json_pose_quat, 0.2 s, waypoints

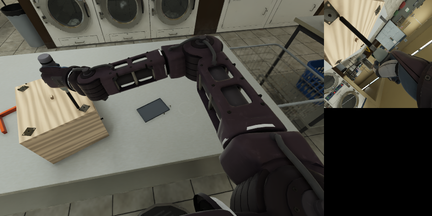R 612 83 342, 100 -2 -10, 1 99 -13, 0, tips 30 53 86, 17 30 59, 5 29 59, -8 26 55, -18 25 53. Base. Head -26 51. Camera 120 -34 638, 56 -27 -78, -44 -90 0
{"arm": {"position": [0.612, 0.083, 0.342], "rotation": [0.670, -0.042, 0.739, -0.051], "gripper": 0.000, "thumb": [0.030, 0.053, 0.086], "index": [0.017, 0.030, 0.059], "middle": [0.005, 0.029, 0.059], "ring": [-0.008, 0.026, 0.055], "little": [-0.018, 0.025, 0.053]}, "base": [0.000, 0.000, 0.000], "head": [-0.450, 0.897]}

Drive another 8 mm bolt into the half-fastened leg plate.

{"arm": {"position": [0.611, 0.082, 0.341], "rotation": [0.669, -0.042, 0.740, -0.050], "thumb": [0.028, 0.056, 0.085], "index": [0.018, 0.039, 0.046], "middle": [0.004, 0.038, 0.050], "ring": [-0.009, 0.035, 0.046], "little": [-0.018, 0.034, 0.039]}, "head": [-0.448, 0.897]}
